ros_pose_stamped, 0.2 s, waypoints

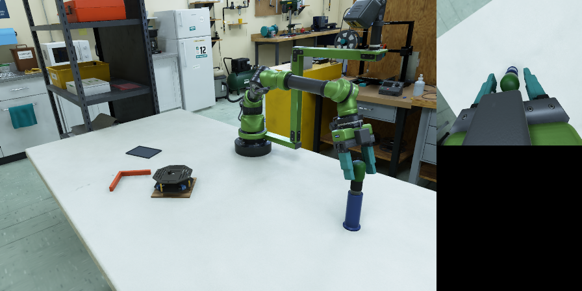R 201 608 179, 12 37 -92, 95 -32 0, 61. Camera 946 965 590, -56 -73 -38, -77 63 -6
pose: {position: {x: 0.2014, y: 0.6085, z: 0.1789}, orientation: {x: -0.796, y: -0.572, z: -0.163, w: 0.119}}
gripper: {position: 0.0608}

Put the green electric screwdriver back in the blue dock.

pose: {position: {x: 0.2014, y: 0.6083, z: 0.1785}, orientation: {x: -0.795, y: -0.572, z: -0.162, w: 0.119}}
gripper: {position: 0.0620}
